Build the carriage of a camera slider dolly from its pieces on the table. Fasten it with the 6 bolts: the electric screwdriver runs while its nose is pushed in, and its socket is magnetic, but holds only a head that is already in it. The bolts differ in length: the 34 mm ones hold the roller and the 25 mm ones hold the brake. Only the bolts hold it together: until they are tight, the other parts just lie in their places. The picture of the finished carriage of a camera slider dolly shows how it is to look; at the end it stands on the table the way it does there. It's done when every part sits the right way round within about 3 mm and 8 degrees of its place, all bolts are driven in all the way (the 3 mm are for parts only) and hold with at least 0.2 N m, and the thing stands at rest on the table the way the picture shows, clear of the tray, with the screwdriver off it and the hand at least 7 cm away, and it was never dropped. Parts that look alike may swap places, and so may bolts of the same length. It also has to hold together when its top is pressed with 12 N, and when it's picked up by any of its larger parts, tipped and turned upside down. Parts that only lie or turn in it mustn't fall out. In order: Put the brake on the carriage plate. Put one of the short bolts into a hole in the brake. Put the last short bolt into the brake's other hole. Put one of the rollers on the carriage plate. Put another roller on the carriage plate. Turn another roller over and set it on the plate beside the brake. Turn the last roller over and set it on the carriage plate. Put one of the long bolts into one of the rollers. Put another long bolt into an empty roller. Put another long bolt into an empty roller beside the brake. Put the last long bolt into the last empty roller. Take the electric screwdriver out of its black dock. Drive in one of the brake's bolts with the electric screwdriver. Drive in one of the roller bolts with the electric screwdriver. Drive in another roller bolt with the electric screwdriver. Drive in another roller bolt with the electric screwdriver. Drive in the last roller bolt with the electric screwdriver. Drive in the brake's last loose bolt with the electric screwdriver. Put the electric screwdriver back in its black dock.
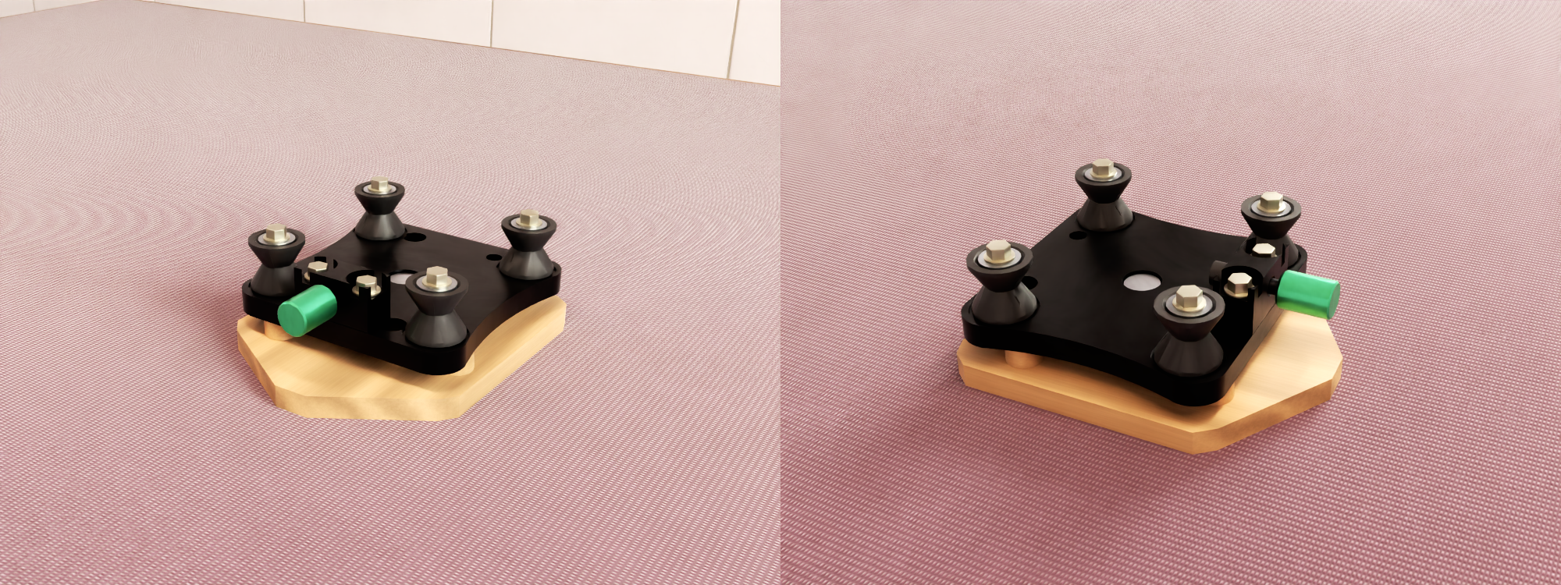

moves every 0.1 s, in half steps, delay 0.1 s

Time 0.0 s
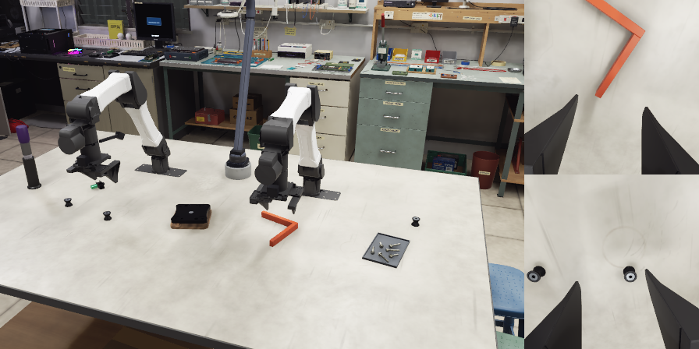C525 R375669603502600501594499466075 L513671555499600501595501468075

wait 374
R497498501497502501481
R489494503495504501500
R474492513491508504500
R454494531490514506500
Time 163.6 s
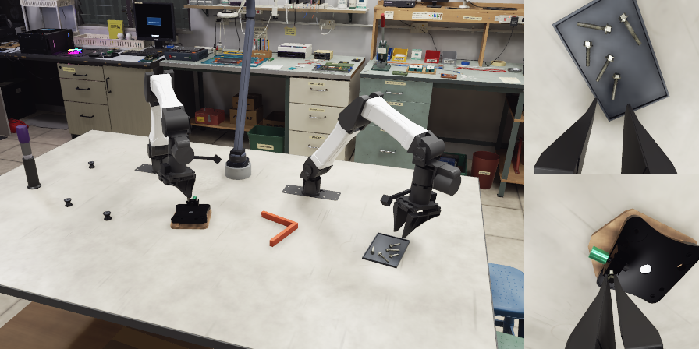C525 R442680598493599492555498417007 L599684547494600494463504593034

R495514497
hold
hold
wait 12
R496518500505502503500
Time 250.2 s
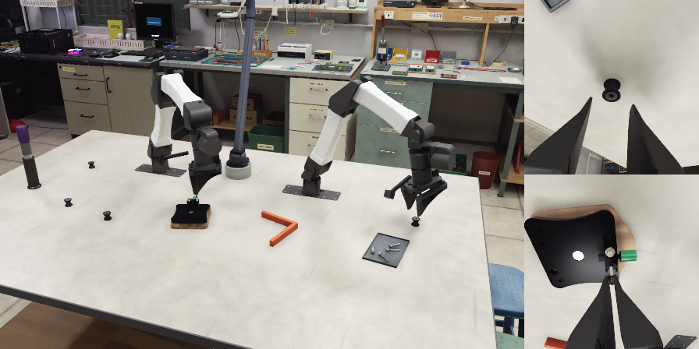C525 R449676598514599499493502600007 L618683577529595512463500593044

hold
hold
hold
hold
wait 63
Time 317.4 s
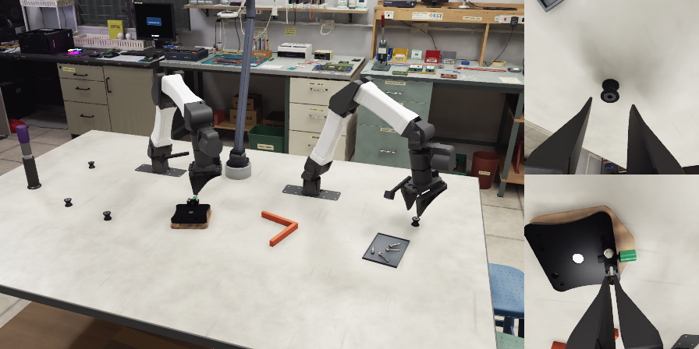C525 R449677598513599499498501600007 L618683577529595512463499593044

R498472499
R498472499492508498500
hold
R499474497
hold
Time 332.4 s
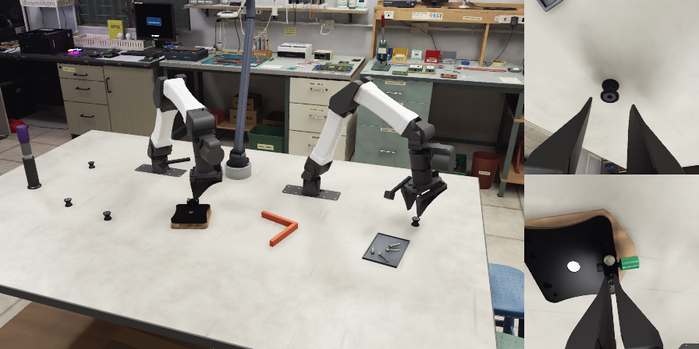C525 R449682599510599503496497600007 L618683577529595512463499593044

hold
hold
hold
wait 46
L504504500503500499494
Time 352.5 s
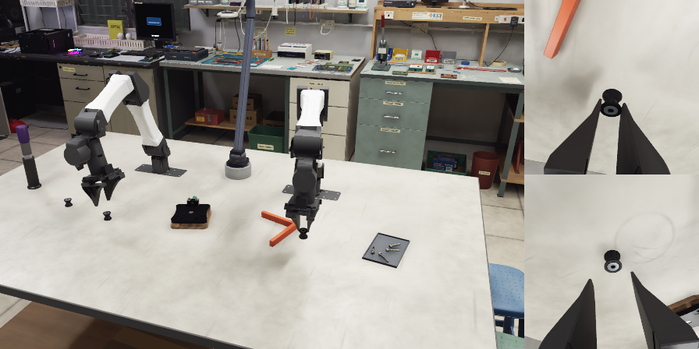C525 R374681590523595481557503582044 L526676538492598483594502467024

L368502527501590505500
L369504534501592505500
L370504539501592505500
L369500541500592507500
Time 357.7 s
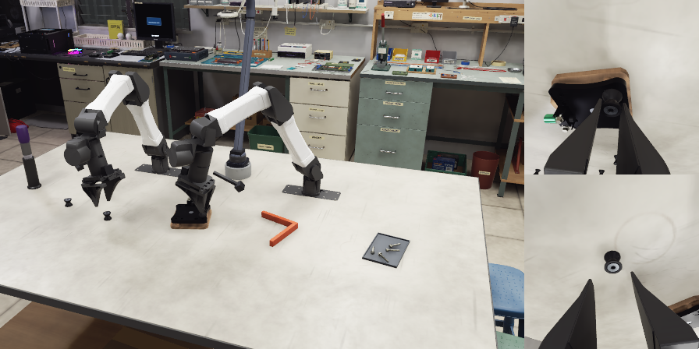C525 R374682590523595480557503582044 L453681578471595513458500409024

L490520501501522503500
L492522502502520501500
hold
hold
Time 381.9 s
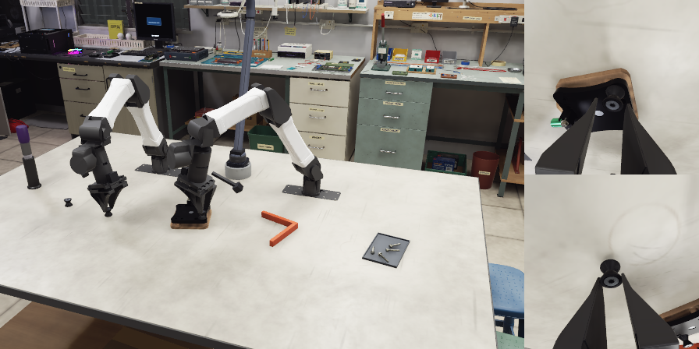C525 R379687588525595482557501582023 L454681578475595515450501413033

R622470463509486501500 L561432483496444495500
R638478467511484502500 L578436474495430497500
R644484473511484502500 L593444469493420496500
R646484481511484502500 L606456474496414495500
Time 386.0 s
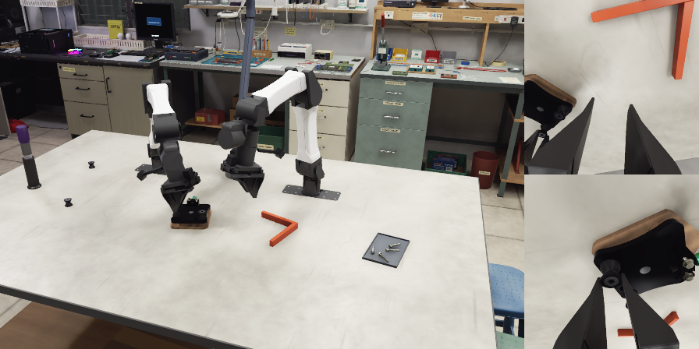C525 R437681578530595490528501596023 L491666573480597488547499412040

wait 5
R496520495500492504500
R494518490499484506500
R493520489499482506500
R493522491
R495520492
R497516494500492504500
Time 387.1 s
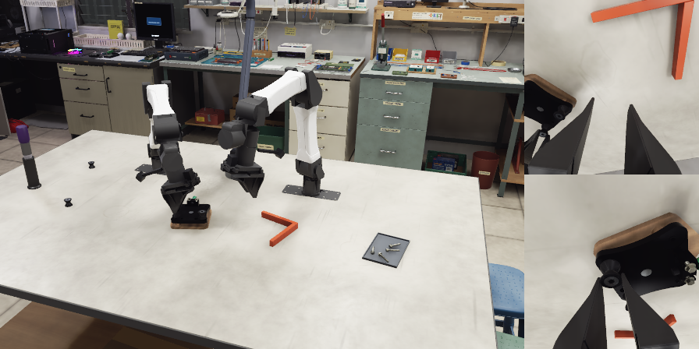C525 R436682577529595491524502597023 L491666573480597488547499412040

hold
hold
hold
hold
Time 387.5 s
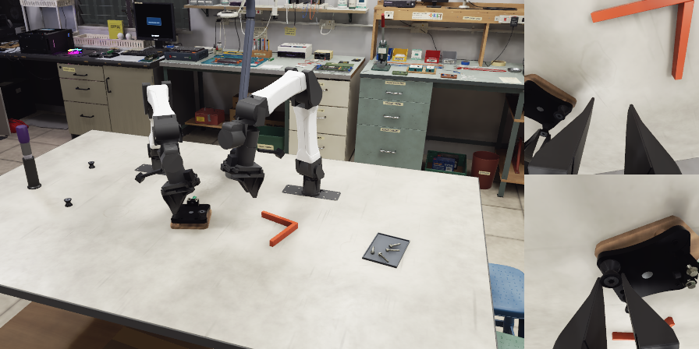C525 R436682577529595491521503598023 L491666573480597488547499412040

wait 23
R498514496
R499518497503498502500
R500522500506500501500
R502526501
R501528503
hold
hold
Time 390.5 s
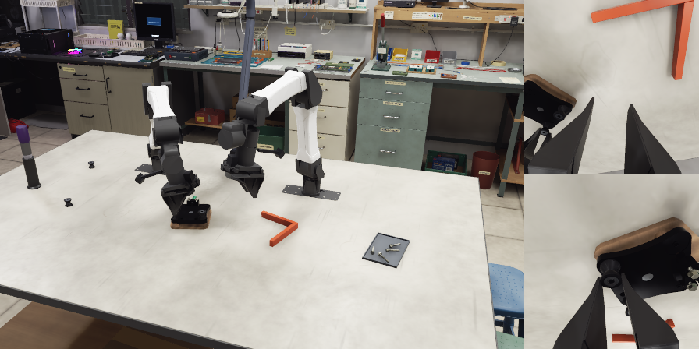C525 R436683577529595492521502598023 L491666573480597488548499412040

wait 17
R501522503506500501515
R501522503506500501509
hold
hold
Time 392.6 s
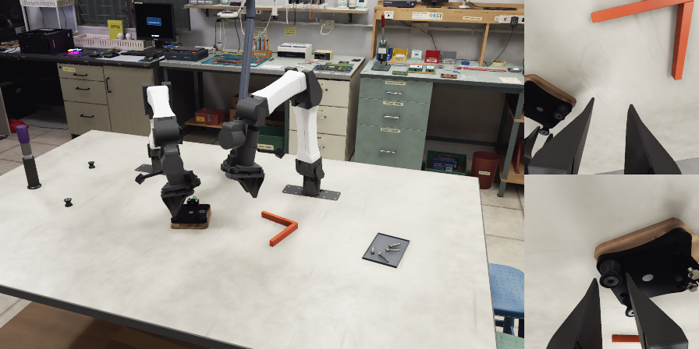C525 R436683577529595492521502598032 L491666573480597488548499412040

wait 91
R502514501
R500500504502500501500
R500482507
R498458508500498500500
R493434508496498500500
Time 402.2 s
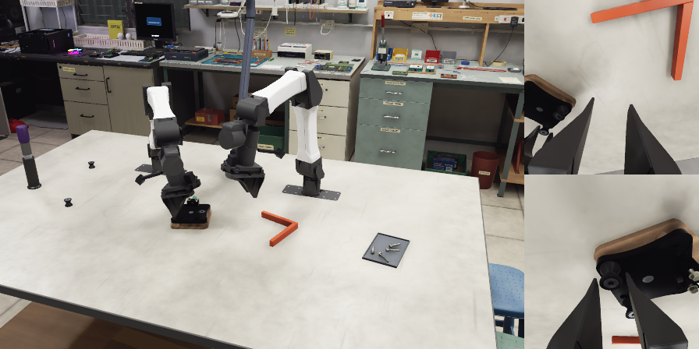C525 R436684577529596493521501598032 L491666573480597488548499412040

R488414500492496498500
R482404492488494497511
R466404487486494496500
R444410481484494495500
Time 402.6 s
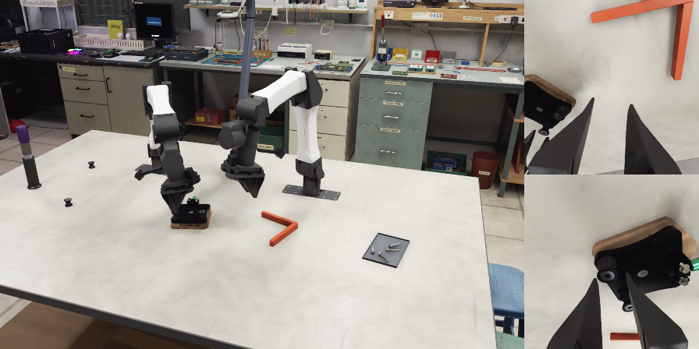C525 R435679578528596493521501598041 L491666573480597488548499412040

R409432486490500497500
R379458493496504500500
R357474502500506500500
R348480510499508502500
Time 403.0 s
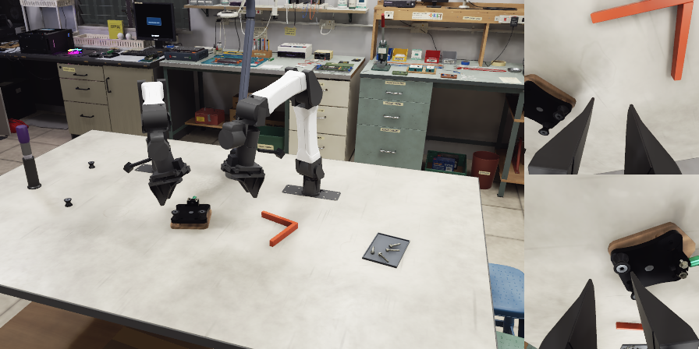C525 R426672575529595489522504598043 L491666573480597488548499412040

R345482518497508501500
R347484528497506501500
R349486536498506499500
R350488542497506498500
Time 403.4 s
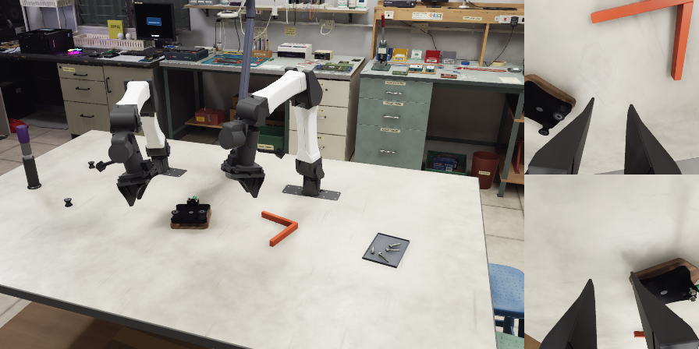C525 R402672575526596488530504595043 L491666573480597488548499412040

R351490552497506498500
R351494563497506498500
R356492571496506500500
R364490578496506500500
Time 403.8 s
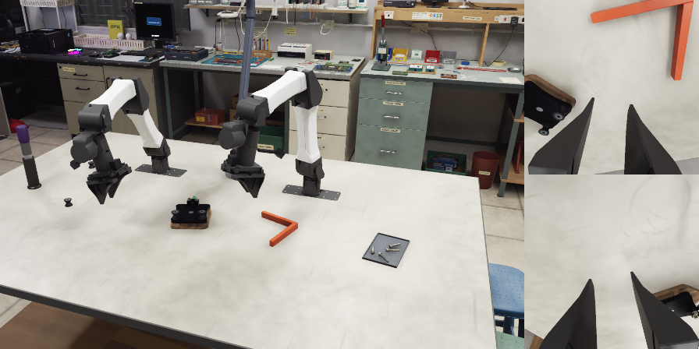C525 R379674580525596487537503593043 L491666573480597488548499412040

R372488583494506499500
R378486588493508500500
R381488595491510499500
R383488600490512501500
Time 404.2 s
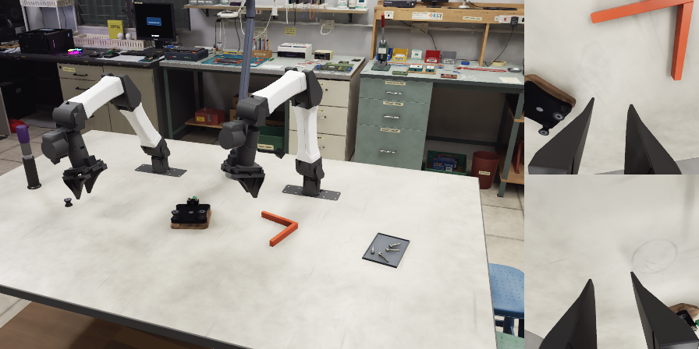C525 R357675591523596485544503590043 L491666573480597488548499412040

R390494593489512503500
R401504581488512505500
R427514561488510505500
R454522543491508504500
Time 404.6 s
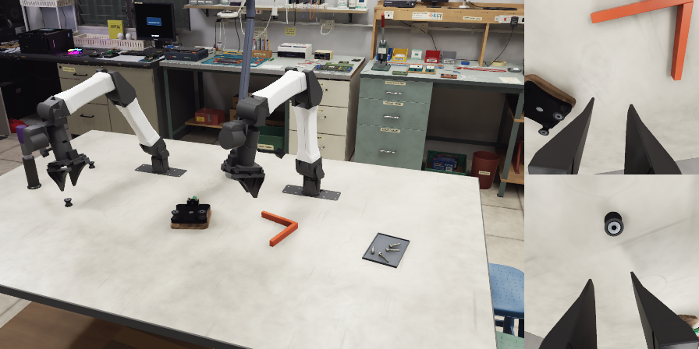C525 R340676607522596482553504584043 L491666573480597488548499412040

R476522525492504502500
R489514510492500502500
hold
hold
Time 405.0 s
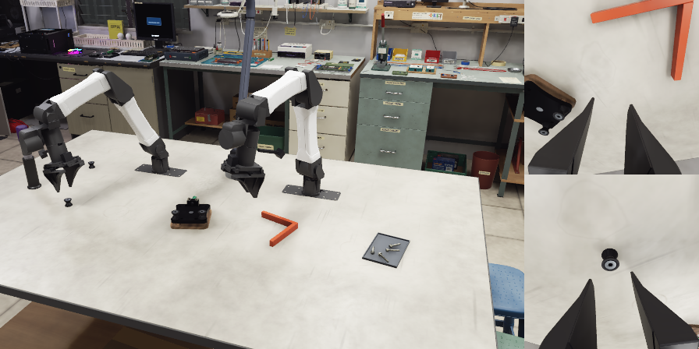C525 R334680614521596482558503582043 L491666573480597488548499412040

hold
hold
hold
hold
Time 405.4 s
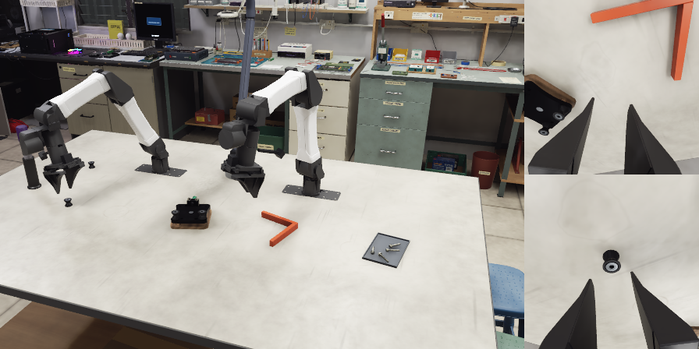C525 R334682613521596481557504582043 L491666573480597488548499412040

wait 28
R499488497
hold
R500498496495500501494
R502518492498502499500
R506534490499502497500
R513544487500502496500
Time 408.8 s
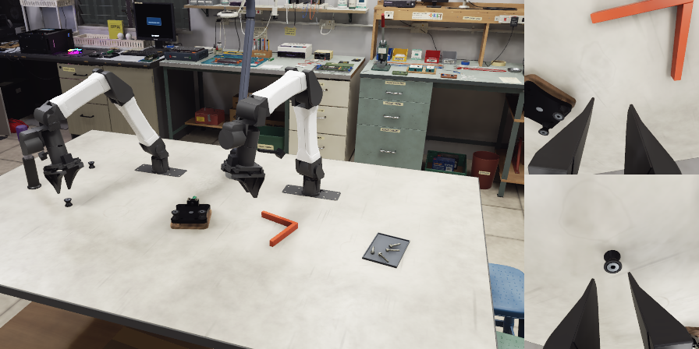C525 R334682613521596480557504582037 L492666573480597488548499412040

R516552489
R519558491502504492500
R524558491502502492500
R523554493502502492500
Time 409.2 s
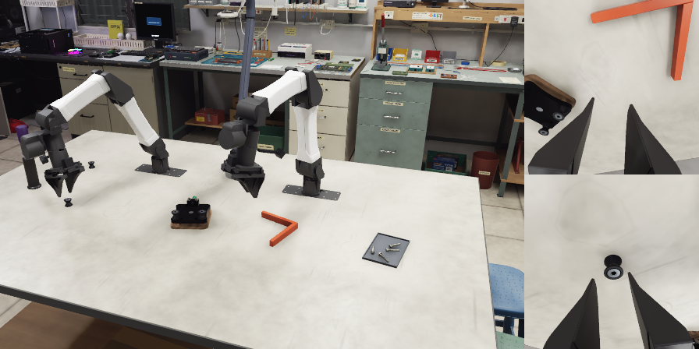C525 R335686612521596481557504582037 L492666573480597488548499412040

R520546493
R517536494501500494500
R515530495
hold
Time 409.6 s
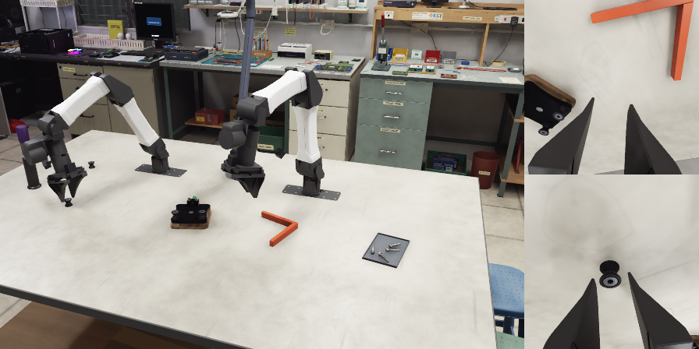C525 R337690612522596481557503582037 L492666573480597488548499412040

hold
hold
hold
R513522498503502495494
hold
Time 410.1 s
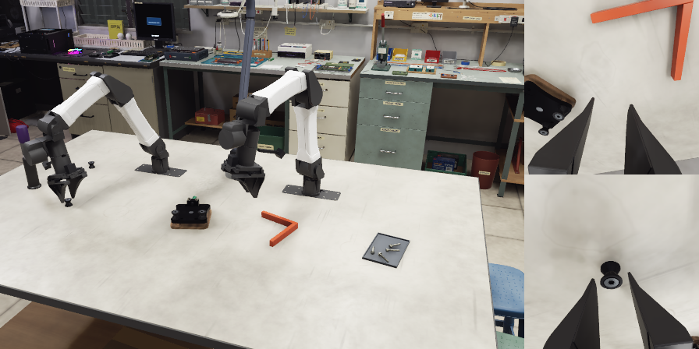C525 R337690612522596481557503582037 L492666573480597488548499412040

R513522498503502495494
hold
R513522498503500495494
hold
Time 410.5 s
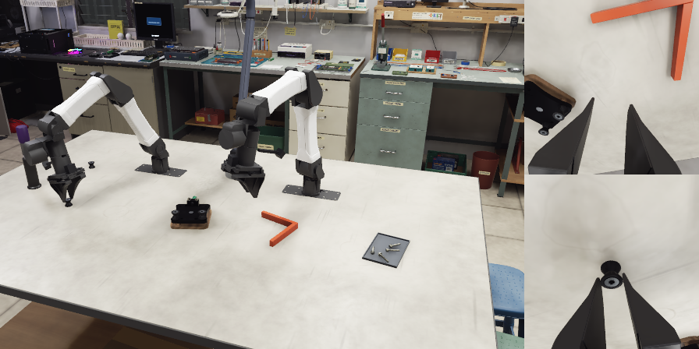C525 R337690612522596481558503582025 L492666573480597488548499412040

hold
hold
R513522498503500495494
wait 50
R512520500 L502494497496494502503
R507498500500502496500 L480502498499488509500
R504470500498504499500 L453514498503480518495
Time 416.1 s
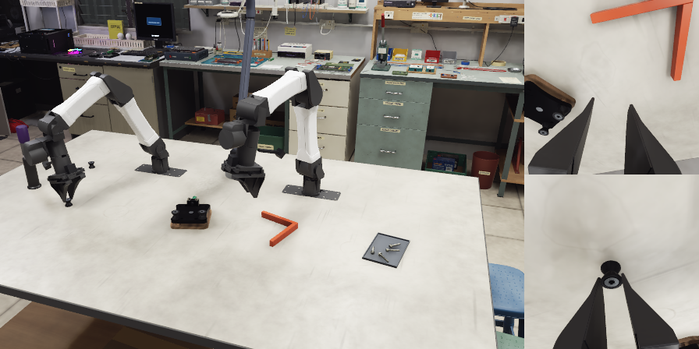C525 R337690612522596481558503582023 L492666573480597488548499412043

R509452496495512497500 L423520492505470531500
R518438490493524491500 L400524485507460544500
R527428479492538486500 L378528482511454553500
R537422468490552482500 L362528482514450559500
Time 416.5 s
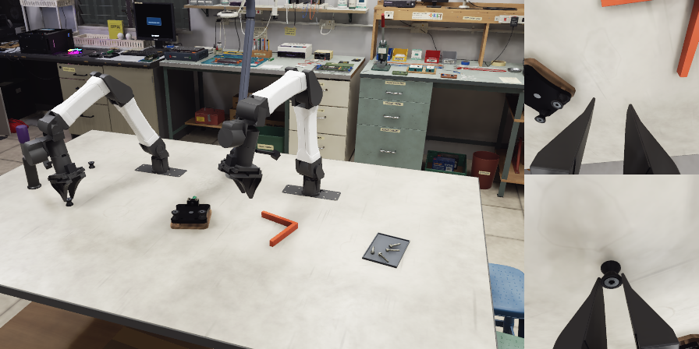C525 R337689613523596481560501580023 L486666572473595485556503417038

R555432465490564473500 L352520480517448566500
R579450465493572465500 L347510480521448570500
R594460463497578459500 L346500481526452574500
R602464460499580451500 L346492486530454576500
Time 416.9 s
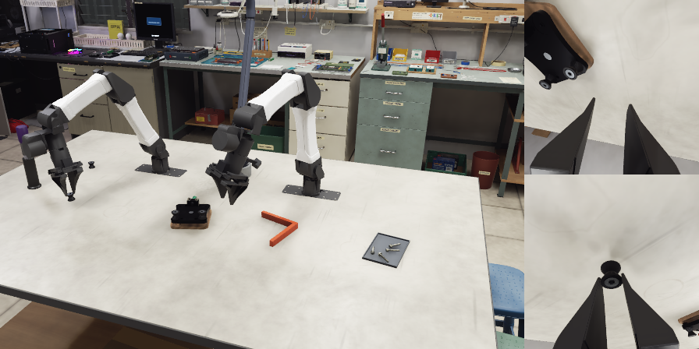C525 R342683609525593474576497565023 L470669570454587482569522431038

R608464459503580448500 L348480494533458578500
R608462459505580445500 L352470503538464578500
R609458457506578443500 L362456509542470578500
R609454457508578440500 L373446511547476579500
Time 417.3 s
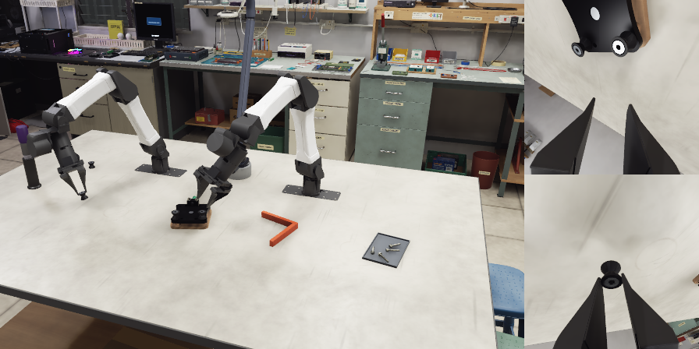C525 R354680605534588466591479537023 L453668567433571479570550449038

R610448458510574439500 L385436518549482578500
R609442457513572435500 L397430530555488576500
R608436459515570435500 L410424542558496576500
R606434458519568432500 L422418554560502572500
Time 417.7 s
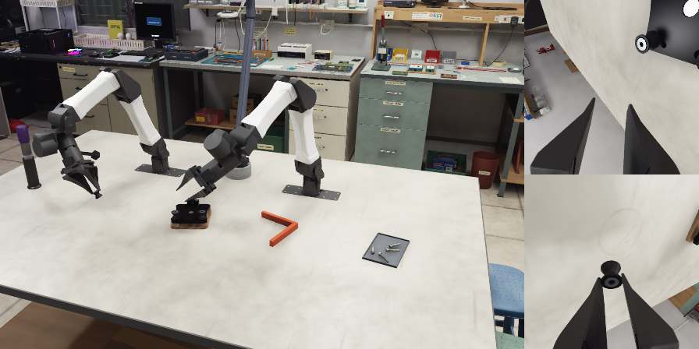C525 R367677601543581460589455506023 L438661568416550481554578468038

R605430460523564430500 L438416561562510572500
R603426459524562428500 L453414568563516567500
R601422462527558427500 L469420568561522562500
R599420466530556425500 L483430569557524552500
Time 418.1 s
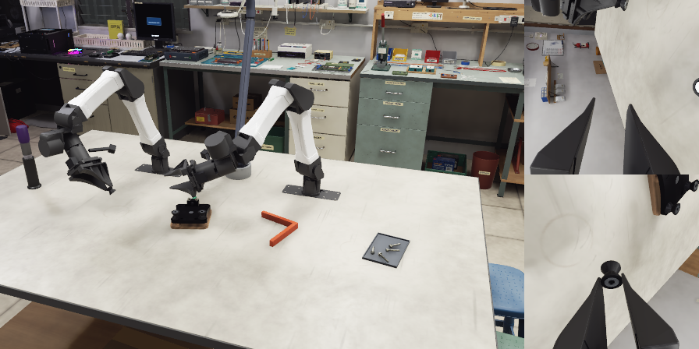C525 R379672597551573455574436480023 L430653573405529488531594486038

R595416468533552424500 L487446565549526543500
R590412469536548424500 L488464560541524533500
R583412473537546425500 L482474554529522526500
R577410476540542424500 L475482546518520520500
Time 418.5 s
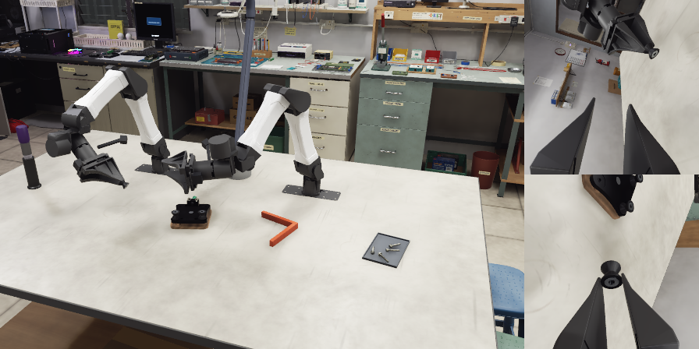C525 R392663593562562452541422452023 L427644581400506502506599509038

R572410480545538424500 L473488538
R567408481547534423500 L477492528507512509500
R563408484549530424500
R561412487551528425500
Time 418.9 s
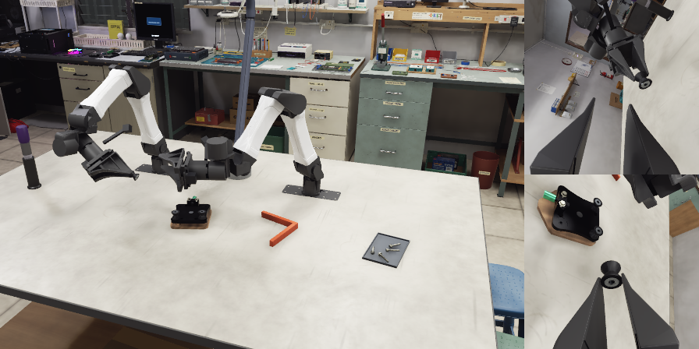C525 R402655590570552452507427432023 L424642587400499508500599516038

R557416490549522429500
R553424492546518434500
R547434495540512444500
R540446498531508456500
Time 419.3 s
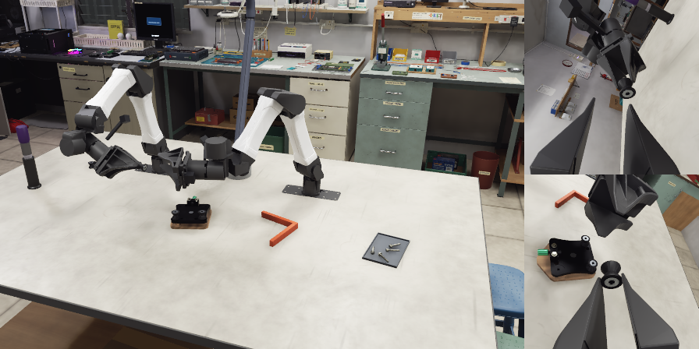C525 R409647588579541454480447418023 L423641587400498509499599516038

R531456502521504468500
R523464504511502477500
hold
R510474506
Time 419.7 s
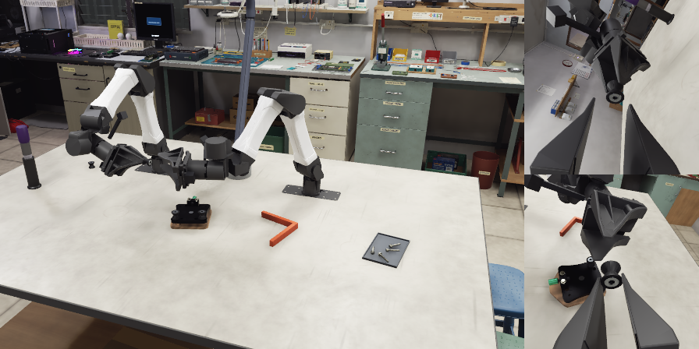C525 R413643587583535456469463412023 L423641587400498509499599516038

hold
hold
hold
hold
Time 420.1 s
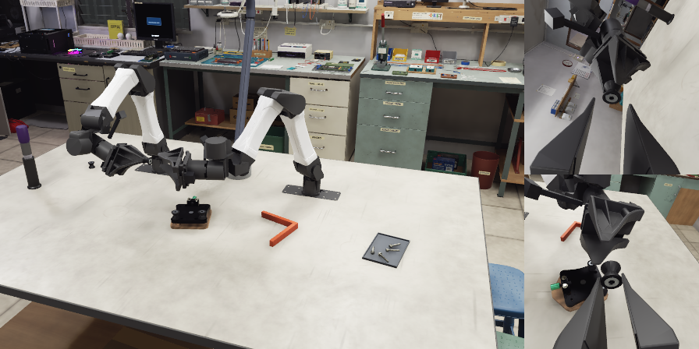C525 R413642587583533456468466412023 L423641587400498509499599516038

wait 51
L490498501
L485498498501502503500
L476500493501500505500
L466504491501498505500
L458510492503498502500
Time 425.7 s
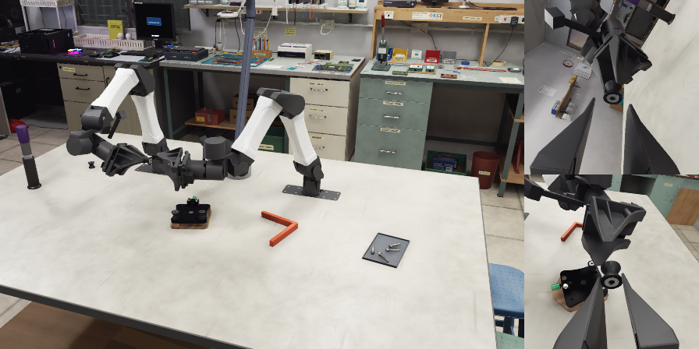C525 R413642587584533456468466412023 L423641587400497509499599516038

L455514494505498499500
L456510495
L463506497505500499500
L469508498
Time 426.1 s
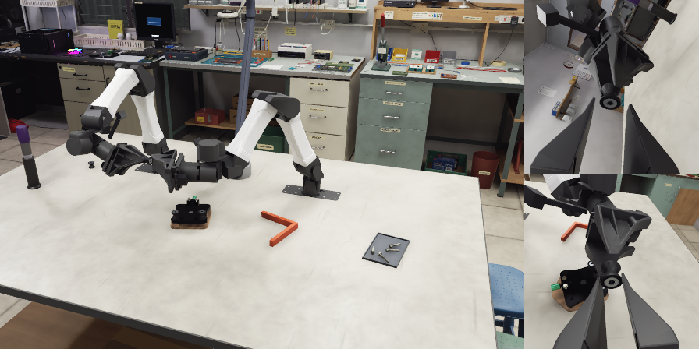C525 R413642587584533456468466412023 L418642587401496509498599516038

L474510496
L479512497
hold
hold
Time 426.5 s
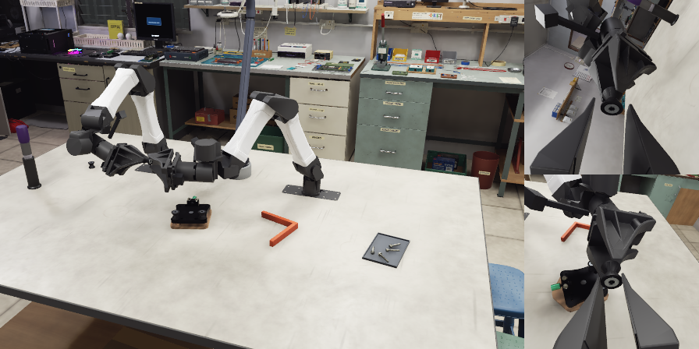C525 R413642587584533456468466412023 L416642587401496510497599516038

hold
L488510497505498496494
hold
L488510497505500496494
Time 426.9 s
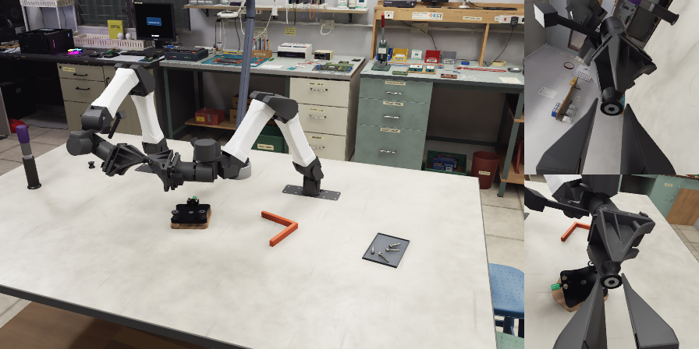C525 R413642587584533456468466412023 L415642587401496510497599516032

hold
L488510497504500498494
hold
hold
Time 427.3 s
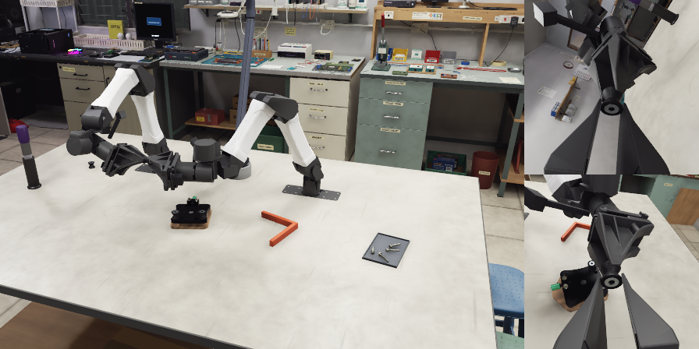C525 R413642587584533456467466412023 L415642587401496510498599516023

hold
L488510497504500498494
hold
hold
hold
hold
hold
hold
hold
hold
hold
hold
hold
hold
hold
hold
hold
hold
hold
hold
hold
hold
hold
hold
L489510498
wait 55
R509480508495496497515
R509480508495496497514
hold
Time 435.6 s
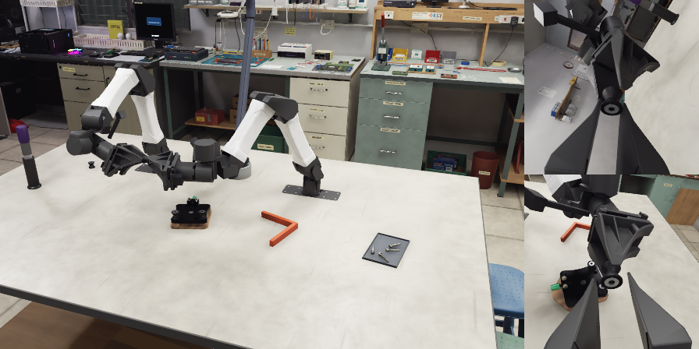C525 R413642587584533456467466412036 L415642587401496510498599516023

hold
R507482509 L489508498
R498490511 L493502500500500500500
R489496514496494500500 L498494503499502502500
R475500518501496503500 L506488506495502504500
R461504519505500508507 L515488506491502504500
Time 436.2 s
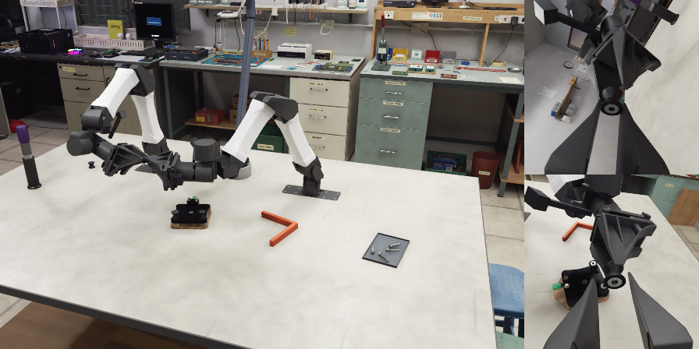C525 R413642588584534457468466412037 L415642587401496510498599516023

R431520515515510518500 L519504504483500497500
R408538515525520529500 L521520501472498493500
R386546524530530539500 L515528497455494485500
R373550534536538545500 L509528493441490482500
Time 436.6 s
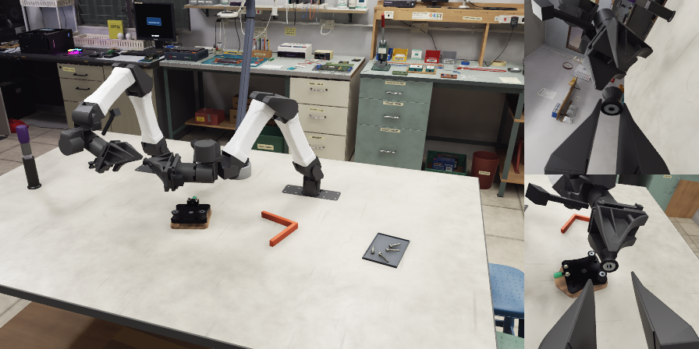C525 R404643590579540454465467412044 L416644587400498509499599511023

R363564547545544543500 L501532491430490477500
R360574561550550541500 L496538491421492472500
R360572573553552540500 L495544497417498467500
R362570584554554539500 L496542500412504464500
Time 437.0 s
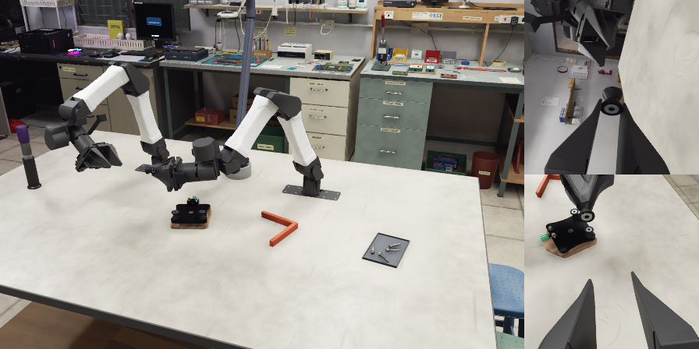C525 R387650593563558448454474415044 L417649586401508506508599490023

R367572596556554535500 L504536509411512462500
R370570607556554531500 L513530513411518462500
R375566617557554529500 L523526511412524460500
R380562624556554526500 L534526509415528459500
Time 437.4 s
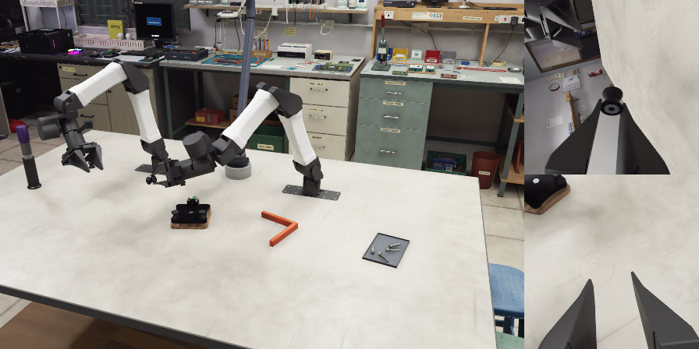C525 R364660605536579450435483426044 L416658587404528503524585453023

R387556633556552526500 L541526510418532458500
R394550640556552524500 L548526512420536458500
R404544648557552522500 L556528515423542457500
R413536655556552519500 L564532514427546455500
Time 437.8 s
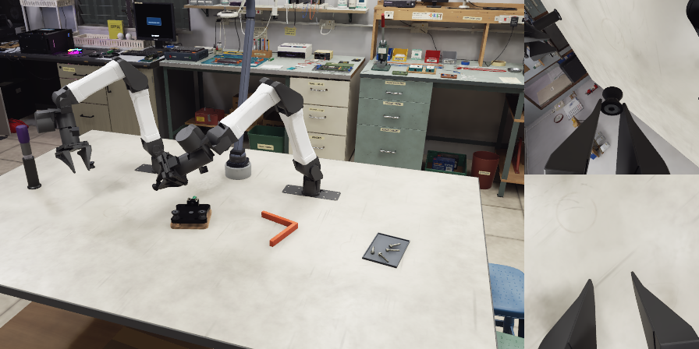C525 R347667621515592463420490441044 L420663589411546503528560425023

R426530661557554517500 L572546512433552451500
R439526666556554515500 L576558510438556447500
R453522670557554513500 L580554510443560448500
R466520675558554511500 L582544511444564449500
